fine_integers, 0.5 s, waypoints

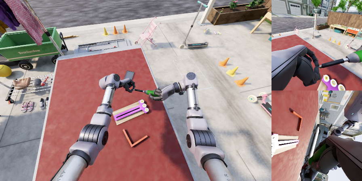R 601 -111 996, 43 79 -44, -86 50 7, 23, tips 15 29 124, 22 66 125, 5 67 125, -12 43 56, -28 40 51. L 669 16 931, -26 -58 -77, -95 31 9, 0, tips 15 -39 108, 21 -51 110, 5 -45 63, -12 -43 56, -28 -40 51. Base. Head 0 58. Camera 229 0 1627, 53 0 -85, 0 -100 0
60077,-11097,99615,-10101,18473,7142,2286,1541,2857,12397,2215,6586,12535,500,6698,12519,-1176,4270,5571,-2772,4007,5111,66932,1574,93135,14986,-20018,4367,0,1534,-3881,10826,2118,-5074,10951,500,-4501,6284,-1174,-4254,5605,-2780,-4044,5120,0,0,0,-14,10121

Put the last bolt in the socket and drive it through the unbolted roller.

59841,-10108,100746,-9452,19463,7087,861,1911,5940,11101,2126,4923,11980,500,5161,11871,-1162,4242,5604,-2751,4014,5104,66965,1560,93161,14987,-20021,4370,0,1897,-4774,10422,2020,-4202,10351,500,-4506,6343,-1160,-4263,5663,-2750,-3927,5265,-25,31,-2,13,10125
